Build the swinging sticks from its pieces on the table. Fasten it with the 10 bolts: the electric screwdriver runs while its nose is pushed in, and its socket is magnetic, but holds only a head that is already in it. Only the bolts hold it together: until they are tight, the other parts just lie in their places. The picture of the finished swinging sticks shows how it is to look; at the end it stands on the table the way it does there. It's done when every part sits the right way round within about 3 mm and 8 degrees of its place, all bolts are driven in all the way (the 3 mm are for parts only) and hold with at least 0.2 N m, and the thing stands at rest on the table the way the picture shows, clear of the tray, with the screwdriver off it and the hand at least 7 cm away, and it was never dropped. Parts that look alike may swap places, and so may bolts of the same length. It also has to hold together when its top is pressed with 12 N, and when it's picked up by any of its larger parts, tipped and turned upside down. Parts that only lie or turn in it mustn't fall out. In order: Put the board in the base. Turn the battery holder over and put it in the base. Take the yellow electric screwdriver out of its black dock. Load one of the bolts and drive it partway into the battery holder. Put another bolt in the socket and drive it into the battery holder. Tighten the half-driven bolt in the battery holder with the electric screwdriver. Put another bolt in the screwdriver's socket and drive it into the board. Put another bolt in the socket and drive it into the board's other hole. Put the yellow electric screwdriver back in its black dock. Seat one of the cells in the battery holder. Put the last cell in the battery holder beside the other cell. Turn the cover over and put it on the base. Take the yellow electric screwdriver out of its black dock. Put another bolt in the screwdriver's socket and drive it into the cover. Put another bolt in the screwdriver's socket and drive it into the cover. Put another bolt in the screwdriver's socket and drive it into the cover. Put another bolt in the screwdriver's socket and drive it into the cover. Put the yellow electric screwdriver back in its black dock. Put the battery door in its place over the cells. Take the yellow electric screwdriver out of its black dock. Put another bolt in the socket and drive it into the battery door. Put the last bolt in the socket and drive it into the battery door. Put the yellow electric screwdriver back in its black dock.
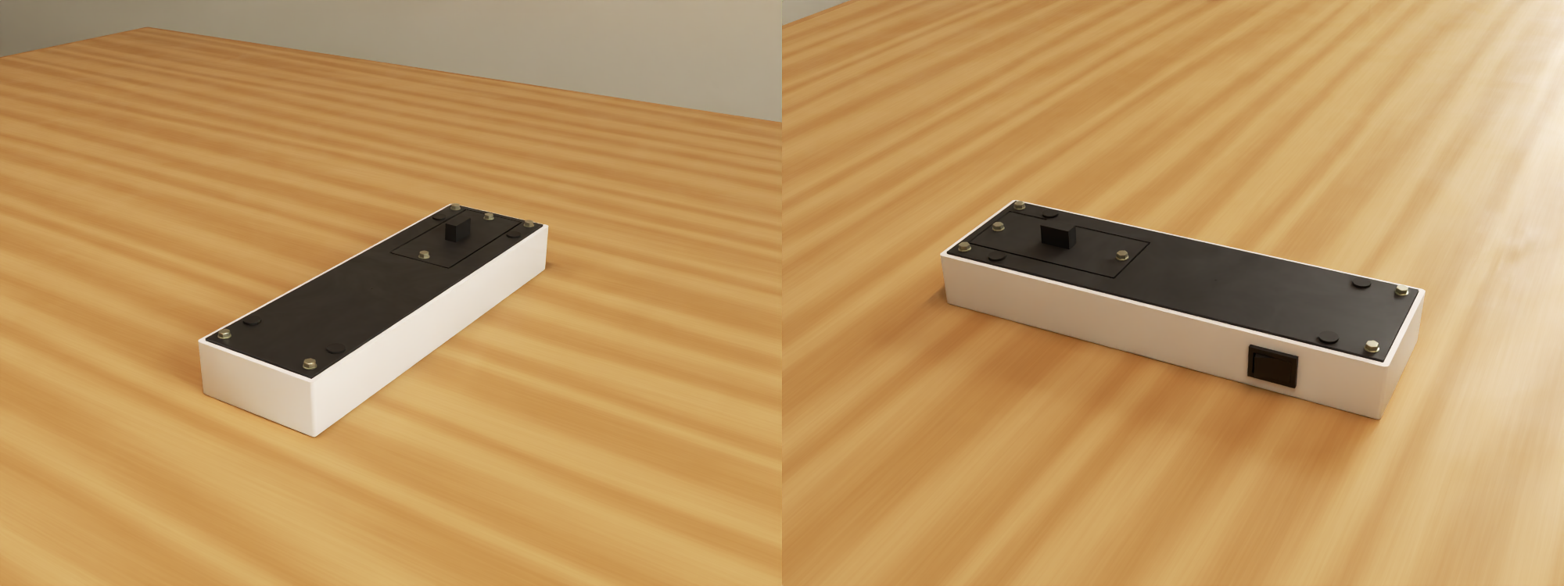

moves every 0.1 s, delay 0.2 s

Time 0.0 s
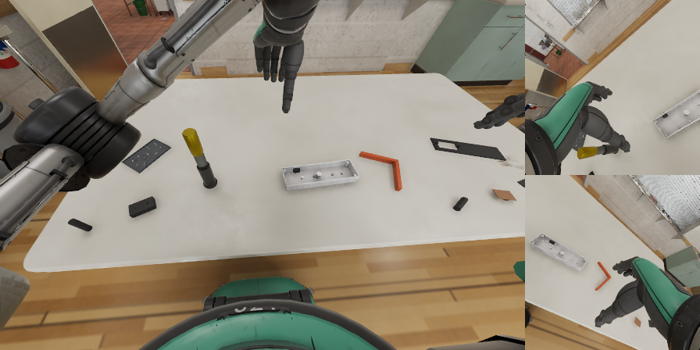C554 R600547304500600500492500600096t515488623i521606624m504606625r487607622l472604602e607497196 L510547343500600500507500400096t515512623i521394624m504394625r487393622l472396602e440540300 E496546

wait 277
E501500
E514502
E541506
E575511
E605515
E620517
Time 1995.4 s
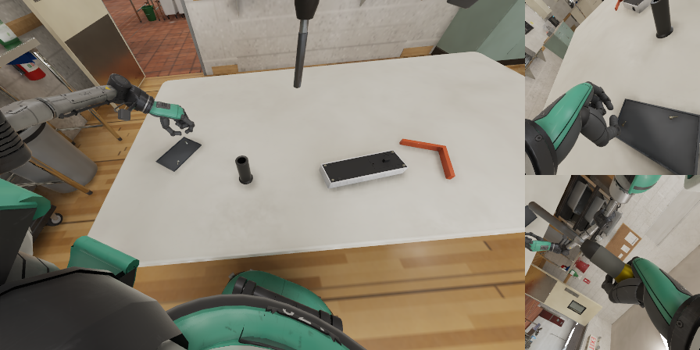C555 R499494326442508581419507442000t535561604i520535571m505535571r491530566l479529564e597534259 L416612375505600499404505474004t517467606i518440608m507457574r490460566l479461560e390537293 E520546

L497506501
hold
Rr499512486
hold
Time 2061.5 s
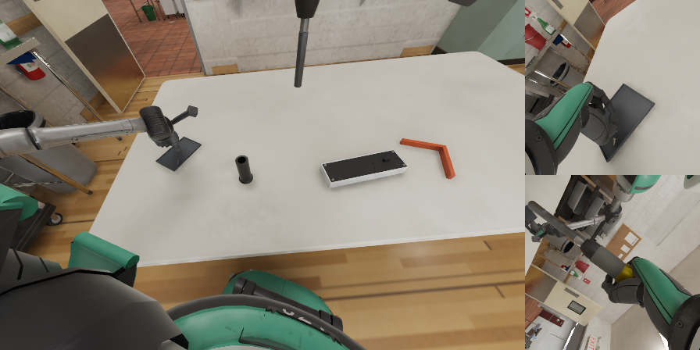C555 R499494326442508581419507441000t535561604i520535571m506535571r491530566l479529564e597534259 L412615361498600503562504421000t518461606i519448608m507456570r490460563l478461557e379534278 E520546

L497496494500483501500
L496498494500482501500i500502499
L497501494500482500500
L496503493500482500500
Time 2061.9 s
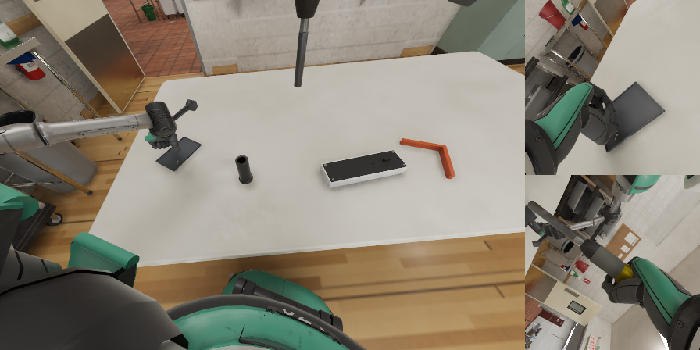C555 R499494326442508581419507441000t535561604i520535571m506535571r491530566l478529564e597534259 L410613358496600503580505441000t518461606i520449608m507456570r490460563l478461557e380535280 E520546

L496505493499483501500
L496505494499483501500
L497506494500484500500
Rm499510483 L497506495500486500500
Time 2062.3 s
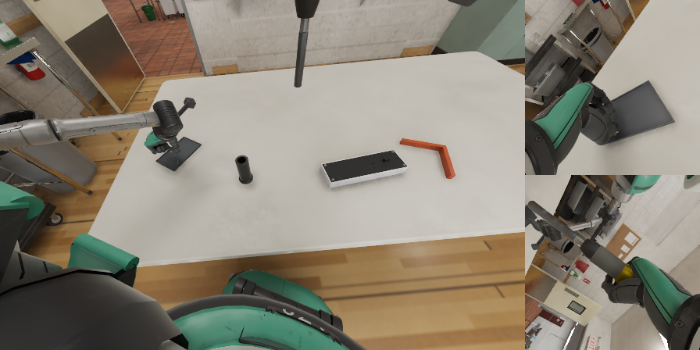C555 R499494326442508581419507441000t535561604i520535571m506535571r491530566l478529564e597534259 L408615356495600501593505462000t518462606i519449608m507456570r490460563l478461557e383535284 E520546

L498508496500489501500
Rl500510483 L498509497500492501500
L499510498
L499509499
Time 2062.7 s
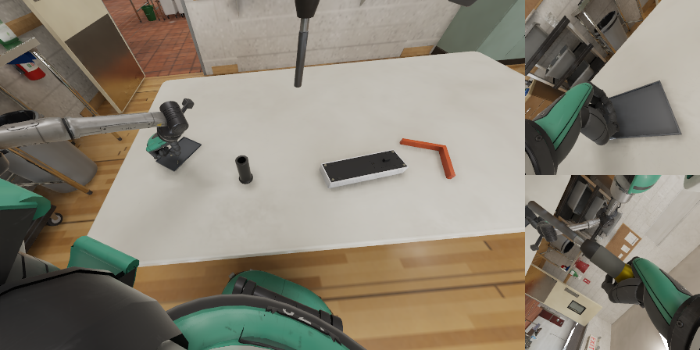C555 R499494326442508581419507442000t535561604i520535571m505535571r491530566l478529564e597534259 L407618354494600501598506480000t518462606i519449608m507456570r490460563l478461557e385537287 E520546

L500507499
L500504499
hold
Ri500509486
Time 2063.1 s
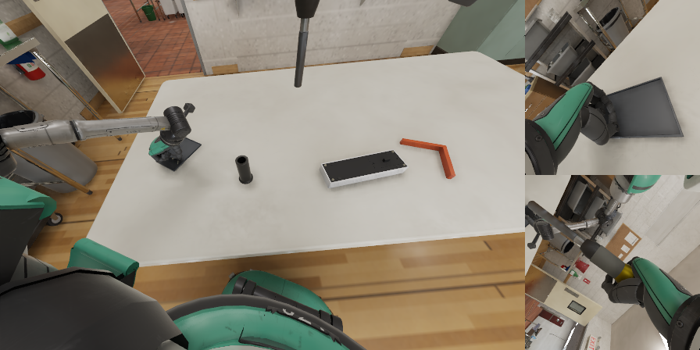C555 R499494326442508581419507441000t535561604i520535571m505535571r491530566l479529564e597534259 L407621354494600501598506482000t518462606i519449608m507456570r490460563l478461557e386538289 E520546

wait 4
L500500500
Ri501509485 L500501500
hold
Rl499509483 L500501500
L500501500
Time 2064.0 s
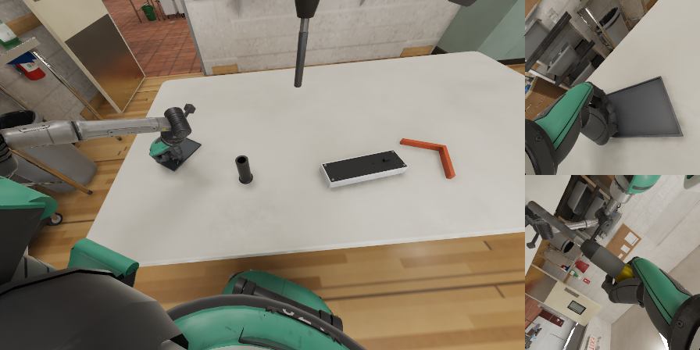C555 R499494326442508581419507441000t535561604i519535571m505535571r491530566l479529564e597534259 L407621354494600501598506482000t518462606i519449608m507456570r490460563l478461557e387538289 E520546

hold
hold
Ri502509486r499512486
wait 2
Lt500499500i500501499
Lt500499500
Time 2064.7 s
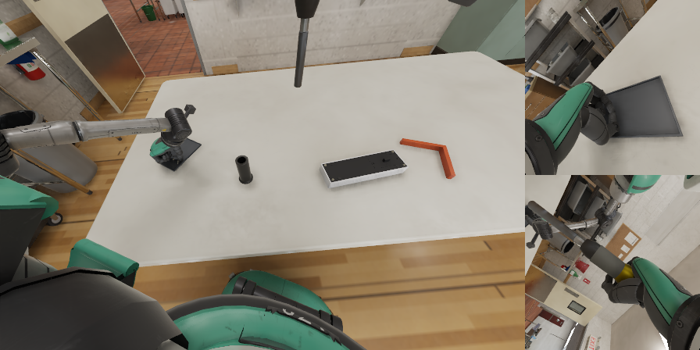C555 R499494326442508581419507441000t535561604i520535571m505535571r491530566l478529564e597534259 L407622354494600501598506482000t518462606i519449608m507456570r490460563l478461557e387538289 E520546

Lt500501500i500499500
Rl500509483 Lt500502500i500498500
Lt500503500i500498500
Lt500506500i499492500m500500501r500500501l500500501
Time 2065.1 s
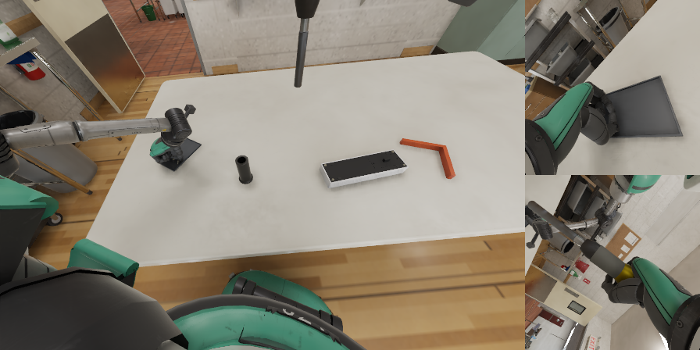C555 R499494326442508581419507441000t535561604i520535571m505535571r491530566l478529564e597534259 L407622354494600501598506482000t518462606i519448608m507456570r490460563l478461557e387538289 E520546

Lt500504500m500500502r500500502l500500502
Ri501509486 Lt500502500i499494500
Rr498512486 Lm500500502r500500502
Lm499500502l501500501
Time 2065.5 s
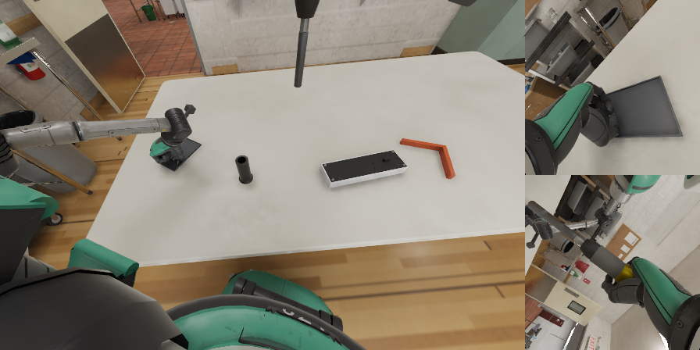C555 R499494326442508581419507441000t535561604i520535571m505535571r491530566l479529564e597534259 L407622354494600501598506482003t517467606i518441608m507456571r491460564l478461558e387538289 E520546

hold
hold
Lm500500501
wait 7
L500498500
L500497500
L500494500
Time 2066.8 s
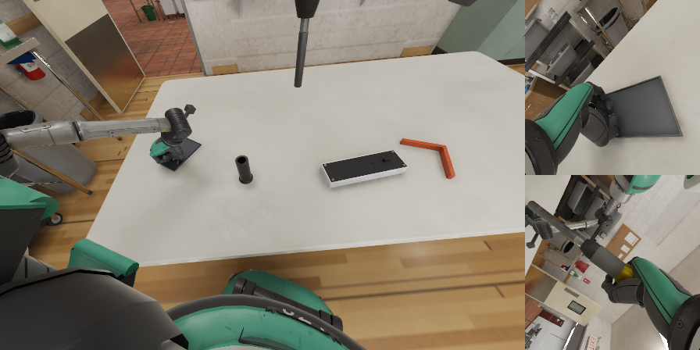C555 R499494326442508581419507441000t535561604i520535571m505535571r491530566l479529564e597534259 L407622354494600501598506482004t517467606i518439608m506456574r491460566l479461559e387538289 E520546

L500490499500499500500
L500488500501496499500
L500488500502493497500
L499491501504490496500e499494499
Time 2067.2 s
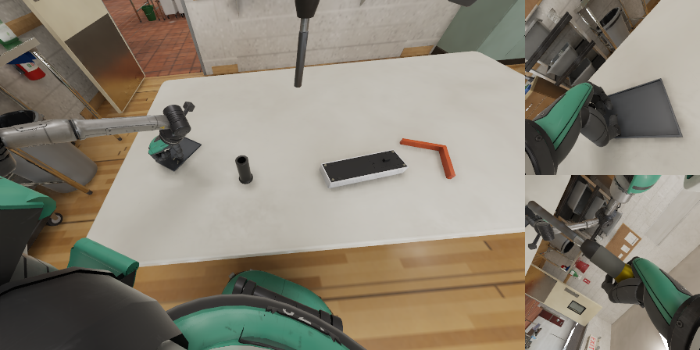C555 R499494326442508581419507441000t535561604i520535571m505535571r491530566l479529564e597534259 L407619354494600501598506483004t517467606i518439608m506456574r491460566l479461559e386537289 E520546

L499494502505486494500
L500496502505484494500
L500498501505483493500
L500497502505482493500
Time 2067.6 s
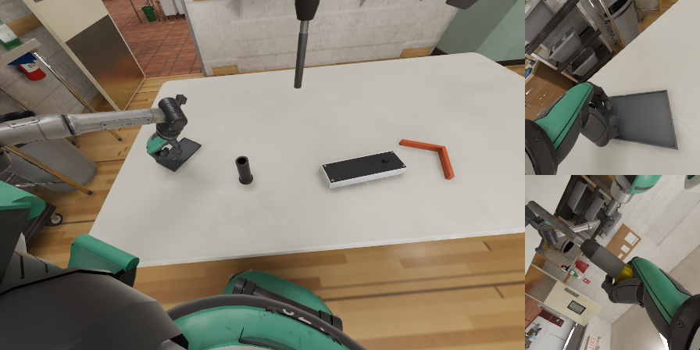C555 R499495326442508581419507441000t535561604i520535571m505535571r491530566l479529564e597535259 L407617355500600506600500499004t517467606i518439608m506456574r491460566l479461559e386536288 E520546

L500498502505482493500
L501497502505482494500
L500498501505482494500
L500497501505482494500
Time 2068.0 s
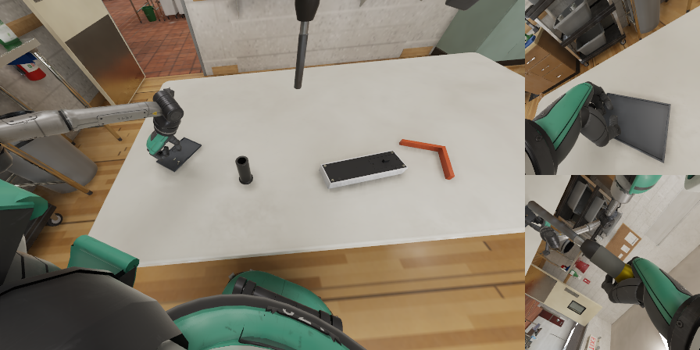C555 R499495326442508581419507441000t535561604i520535571m505535571r491530566l479529564e597535259 L408616356507599514597490523004t517467606i518439608m506456574r491460566l479461559e386536289 E520546

L499498501504482494500
Ri500509486l500509482 L499498501504482495500
L500498501504482495500
L500497500503481495500
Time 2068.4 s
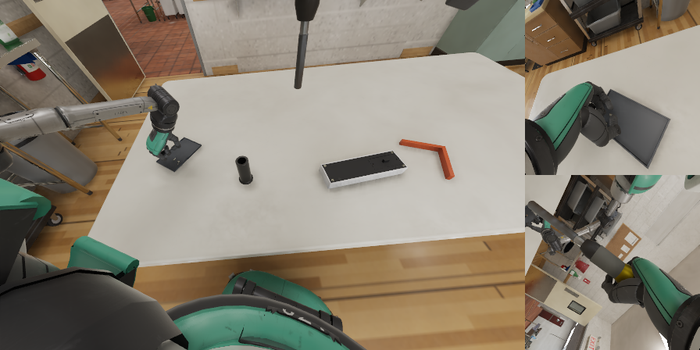C555 R499495326442508581419507441000t535561604i520535571m505535571r491530566l479529564e597535259 L407615357510597522587480546004t517467606i518439608m506456574r491460566l479461559e386536288 E520546

Rm500510483 L500497500503481494500
L500497500503481494500
Ri501509486 L499498500502481495500
L500498500502481495500
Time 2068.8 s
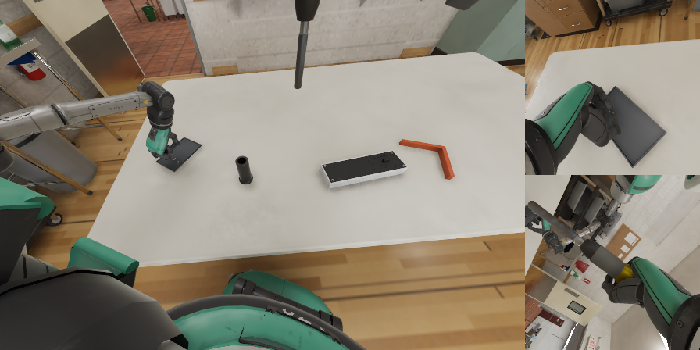C555 R499495327442508581419507441000t535561604i519535571m506535571r491530566l479529564e597535259 L408614358510595530570472566004t517467606i518439608m506456574r491460566l479461559e386536289 E520546

L500498500502481495500
L500498500502481495500
L500498500501481496500
L500498499501482496500
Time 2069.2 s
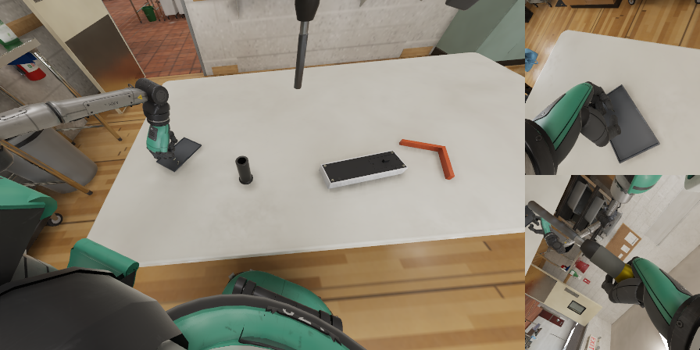C555 R499495327442508581419507441000t535561604i519535571m506535571r491530566l479529564e597535259 L407613358508593535548466581004t517467606i518439608m506456574r491460566l479461559e386536288 E520546

Rl500510483 L500498499500482496500
L499499499500481495500
Rm499510483 L500499499500481495500
Ri502509486 L500500499500481496500
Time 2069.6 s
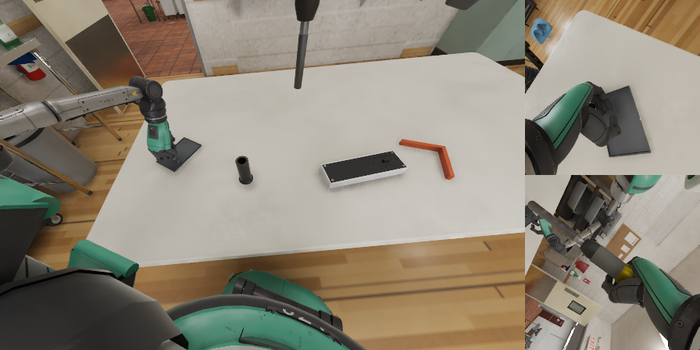C555 R499495326442508581419507441000t535561604i519535571m506535571r491530566l479529564e597535259 L407613358504593537523463590004t517467606i518439608m506456574r491460566l479461559e386536288 E520546

L500501499499481496500
L500502499499481496500
Rl499509483 L501501499499481495500
L500501499498482495500
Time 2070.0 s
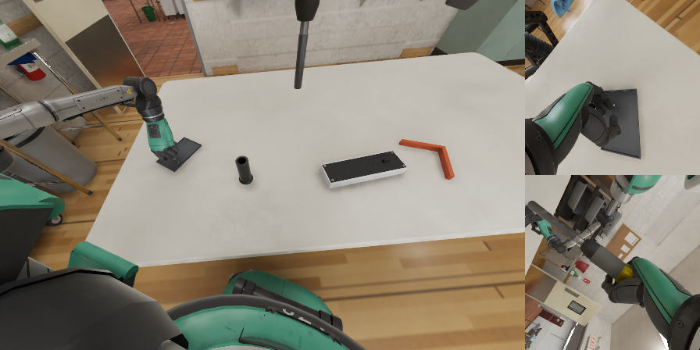C555 R499495326442508581419507441000t535561604i520535571m506535571r491530566l479529564e597535259 L407613358500593537500463593004t517467606i518439608m506456574r491460566l479461559e386537288 E520546

L500501498498482496500
L500502498497481496500
L501501499497481496500e500497500
L501501499497481495500
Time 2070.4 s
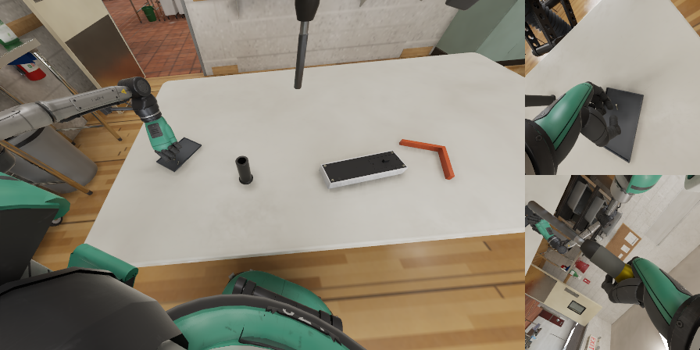C555 R499495327442508581419507441000t535561604i520535571m506535571r491530566l478529564e597535259 L407614357495594534470466589004t517467606i518439608m506456574r491460566l479461559e386537288 E520546

Ri501509486 L501500499497481495500
L500501498496481495500
L500501499496482496500
L500502499496482496500
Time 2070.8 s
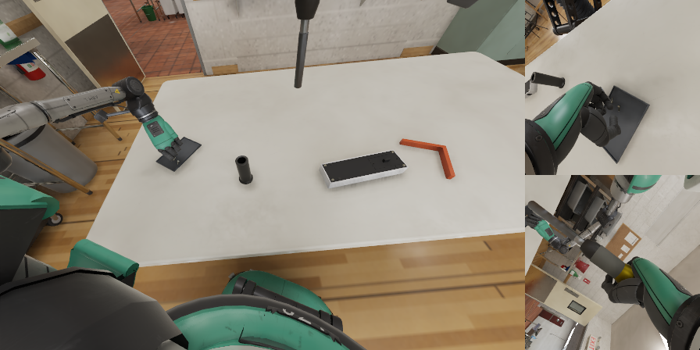C555 R499494326442508581419507441000t535561604i520535571m506535571r491530566l478529564e597534259 L407614356493596527445473579004t517467606i518439608m506456574r491460566l479461559e385536288 E520546

L501501499496482495500
L500501500495481495500
L500501500495481495500
Rr499512486 L500502499494482495500
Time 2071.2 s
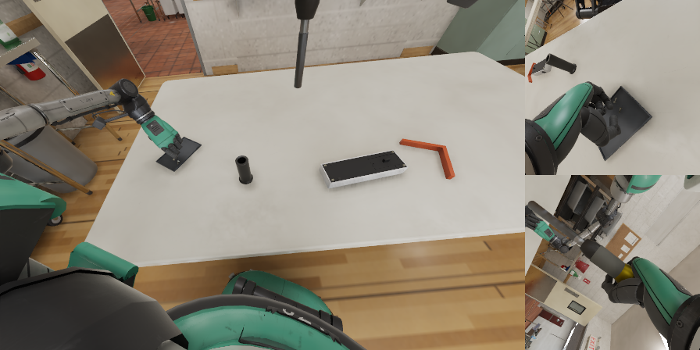C555 R499494326442508581419507441000t535561604i520535571m506535571r491530566l478529564e597534259 L408615356493598520425482564004t517467606i518439608m506456574r491460566l479461559e385537287 E520546

L499501499494482494500
L499501500494482494500
L499501500494482495500
L500501501494484495500
